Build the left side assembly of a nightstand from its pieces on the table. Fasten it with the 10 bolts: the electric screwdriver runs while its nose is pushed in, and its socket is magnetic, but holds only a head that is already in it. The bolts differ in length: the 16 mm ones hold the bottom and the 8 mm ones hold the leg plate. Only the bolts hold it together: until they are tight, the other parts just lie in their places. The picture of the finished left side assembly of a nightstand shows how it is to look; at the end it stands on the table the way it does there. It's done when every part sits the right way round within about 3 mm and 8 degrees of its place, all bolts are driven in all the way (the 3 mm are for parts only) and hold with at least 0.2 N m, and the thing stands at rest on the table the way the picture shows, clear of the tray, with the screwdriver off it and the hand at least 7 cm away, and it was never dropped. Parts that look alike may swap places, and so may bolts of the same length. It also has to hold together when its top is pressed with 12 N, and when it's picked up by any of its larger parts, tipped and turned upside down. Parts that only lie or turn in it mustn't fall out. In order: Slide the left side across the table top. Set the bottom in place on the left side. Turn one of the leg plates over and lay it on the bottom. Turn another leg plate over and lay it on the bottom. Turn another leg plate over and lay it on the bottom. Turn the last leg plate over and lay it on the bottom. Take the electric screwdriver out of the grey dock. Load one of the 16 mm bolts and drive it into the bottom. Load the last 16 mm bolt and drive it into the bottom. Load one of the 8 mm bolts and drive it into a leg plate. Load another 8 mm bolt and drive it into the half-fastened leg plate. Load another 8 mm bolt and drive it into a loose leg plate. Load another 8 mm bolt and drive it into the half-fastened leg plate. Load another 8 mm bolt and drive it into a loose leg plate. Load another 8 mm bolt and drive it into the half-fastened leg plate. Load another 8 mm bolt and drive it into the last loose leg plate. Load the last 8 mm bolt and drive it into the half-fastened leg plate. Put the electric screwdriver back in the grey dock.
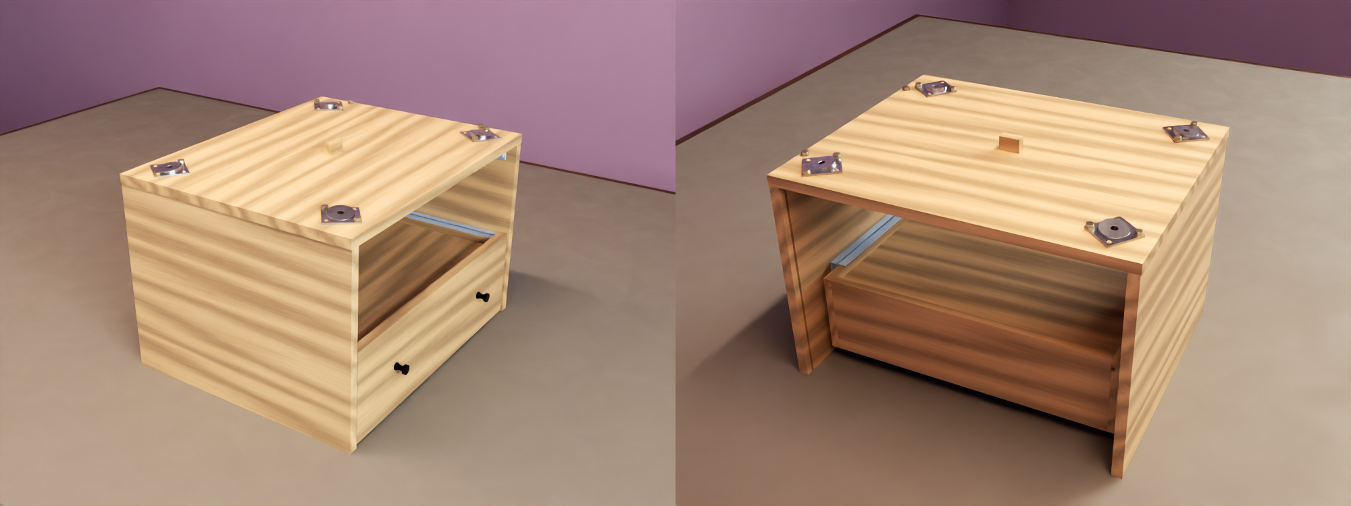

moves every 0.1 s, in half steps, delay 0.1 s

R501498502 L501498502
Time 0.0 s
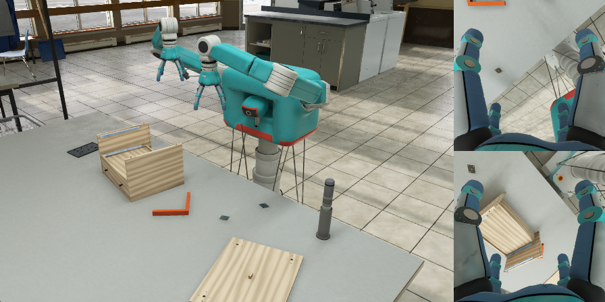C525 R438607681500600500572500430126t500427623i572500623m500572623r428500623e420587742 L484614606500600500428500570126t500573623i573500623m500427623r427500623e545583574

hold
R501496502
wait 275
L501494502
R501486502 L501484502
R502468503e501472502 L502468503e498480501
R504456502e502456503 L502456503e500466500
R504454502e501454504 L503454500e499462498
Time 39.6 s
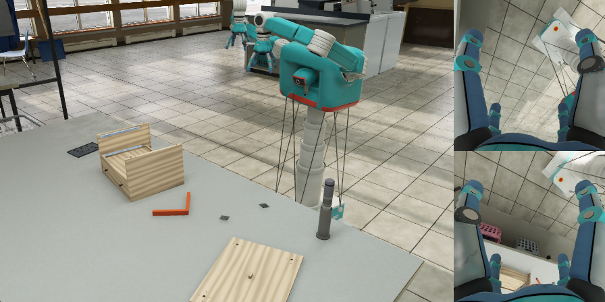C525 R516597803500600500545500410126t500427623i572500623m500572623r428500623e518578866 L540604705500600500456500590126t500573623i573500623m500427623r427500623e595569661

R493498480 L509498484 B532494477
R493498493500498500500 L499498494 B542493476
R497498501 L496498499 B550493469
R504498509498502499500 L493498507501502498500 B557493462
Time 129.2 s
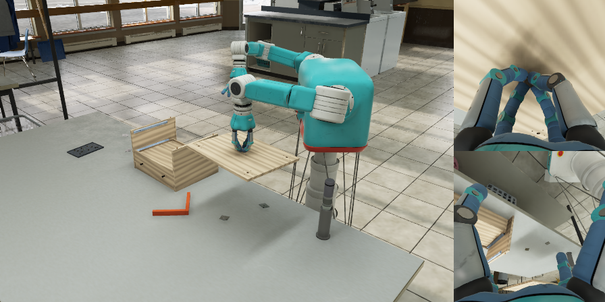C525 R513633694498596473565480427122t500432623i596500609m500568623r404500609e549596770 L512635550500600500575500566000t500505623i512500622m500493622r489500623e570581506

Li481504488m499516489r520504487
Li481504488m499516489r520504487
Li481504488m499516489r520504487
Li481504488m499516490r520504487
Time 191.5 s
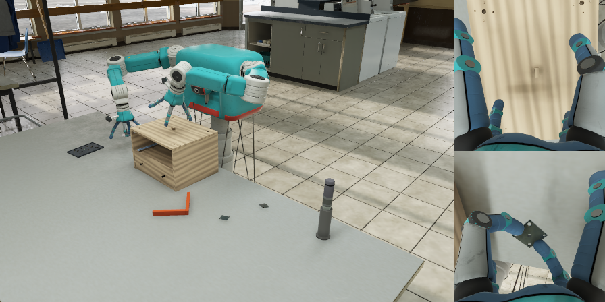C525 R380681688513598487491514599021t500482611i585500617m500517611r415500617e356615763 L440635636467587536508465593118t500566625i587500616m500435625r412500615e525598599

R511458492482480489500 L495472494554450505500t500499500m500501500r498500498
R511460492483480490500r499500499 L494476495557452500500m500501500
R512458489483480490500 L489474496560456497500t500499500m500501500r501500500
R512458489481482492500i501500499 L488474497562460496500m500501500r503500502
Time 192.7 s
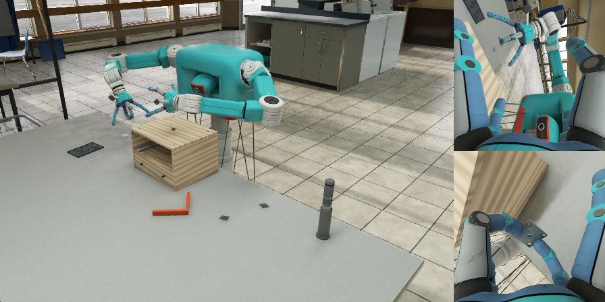C525 R388657679540582459460556573021t500482611i586500616m500517611r414500616e355613772 L430621637430516570453417472109t500562624i587500616m500440625r414500616e540619600

R516460485476484495500 L488494514532498496500t500498500m500502500
R519462486476484495500 L493496510518500497500
R521462484476484495500 Lt500498500m500502500
R520462483475486496500 L501496502502500499500t500498500m500502500
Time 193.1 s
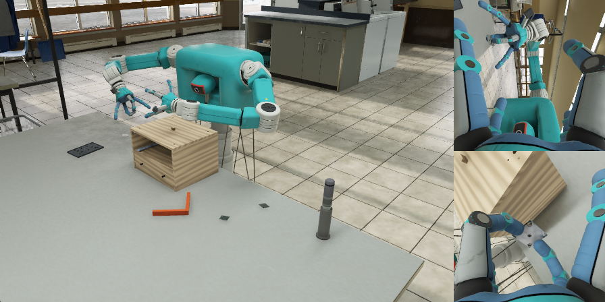C525 R392648675550571451454570555021t500482611i586500616m500517611r414500616e355615773 L427620640429500570450430450103t500559624i587500616m500442625r414500616e537626602

R517466482476486498500 Lm500502500
R520466483476486498500 Lt500498499m500502499
R521466482473488498500 Lm500502499
R521466482473488498500 Lt500498500m500503500
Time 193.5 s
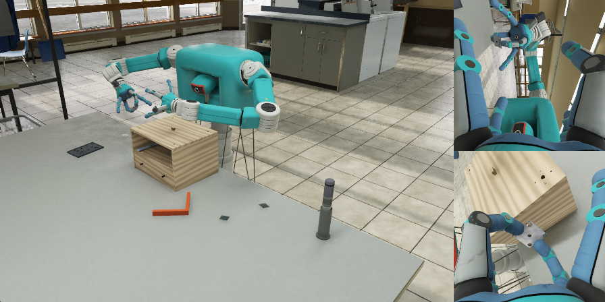C525 R396642671556562445451578538021t500482611i586500616m500517611r414500616e356618772 L427620640429500570450430449099t500557624i587500616m500444624r414500616e537626602

R521466482473488498500 Lt500497500m500503500
R522466479473490498500 Lt500496500m500504500
R522470479474490499500
R522470479474490499500 Lt500497500m500503500
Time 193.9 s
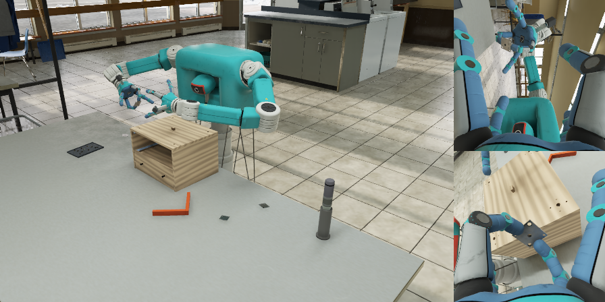C525 R401634666563548438450585515021t500482611i586500616m500517611r414500616e357623769 L427620640429500570450430449091t500553624i587500616m500448624r414500616e537626602

R523470478473492498500 Lt500497500m500503500
R523472478472492499500 Lt500497500m500503500
R523472478473494500500 Lt500497500m500503500
R526474478473494500500 Lt500497499m500504499
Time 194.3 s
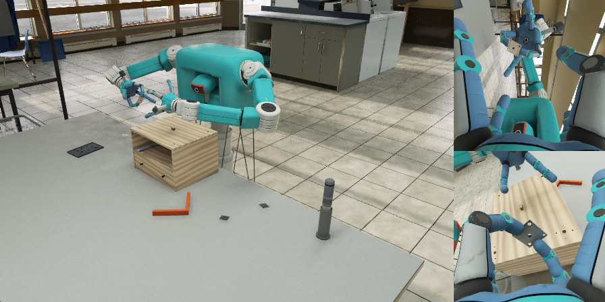C525 R406628661567534434450586494021t500482611i586500616m500517611r414500616e359629765 L427620640429500570450430449084t500549624i587500616m500451624r414500616e537626602

R528476477473494500500 Lt500497499
R526478475473496500500 Lt500497500m500504500
R526480475470496500500 Lt500495500m500505500
R529482476470496500500 Lt500495500m500505500
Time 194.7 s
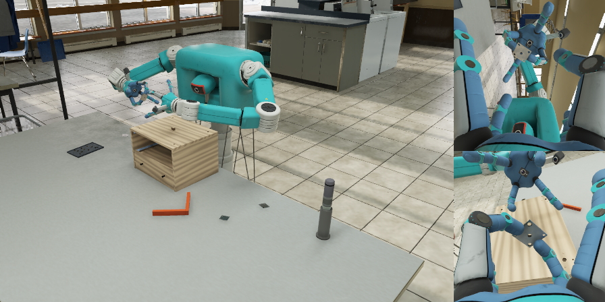C525 R411624655570521431450583475021t500482611i586500616m500517611r414500616e362635760 L427620640429500570450430449076t500545623i587500616m500456623r414500616e537626602

R530484473473498500500 Lt500495500m500505500
R528488474473498500500 Lt500496499m500505499
R526490478476498501500 Lt500497499
R521492482480500500500
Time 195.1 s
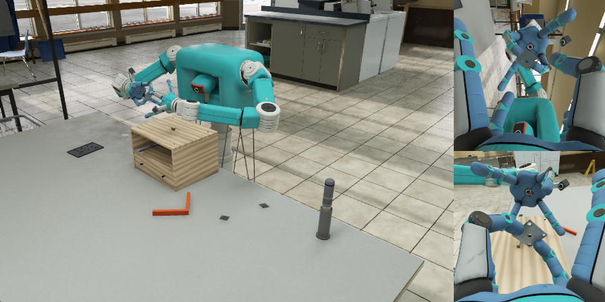C525 R417621650571508430451576458021t500482611i586500616m500517611r414500616e367643754 L427620640429500570450430449066t500540623i587500616m500461623r414500616e537626602

R516492485486500501500 Lt500499499
R511494492493500500500 Lm500501500
R506496498497500500500
Lt500499500
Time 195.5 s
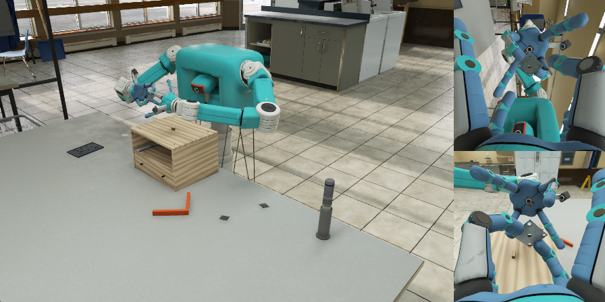C525 R420620646571500430451571450021t500482611i586500616m500517611r414500616e371647750 L427620640429500570450430449061t500538621i587500616m500463622r414500616e537626602

hold
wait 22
L500496503t500495499m500508498r499500499
L496496505t500485495i503500497m500522492r501500500
L492496509501498502500t500476490i502500499m500533484r503500502
